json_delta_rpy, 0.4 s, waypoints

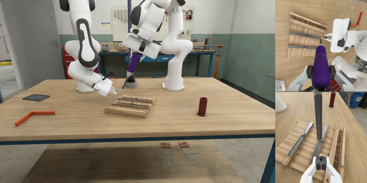R 448 -93 870, 1 86 -51, 100 -1 0, 2. L 444 32 1065, 0 -42 -91, 0 -91 42, 33. Camera 1343 6 1186, -94 4 -33, 4 100 0

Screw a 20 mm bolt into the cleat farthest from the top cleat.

{"right": {"position": {"x": -1.2, "y": 19.9, "z": -5.7}, "rotation": {"roll": 0.0, "pitch": -0.1, "yaw": -0.2}, "grip": 0.00}, "left": {"position": {"x": 2.6, "y": 0.4, "z": 3.2}, "rotation": {"roll": -0.2, "pitch": 0.2, "yaw": 0.0}, "grip": 0.00}}
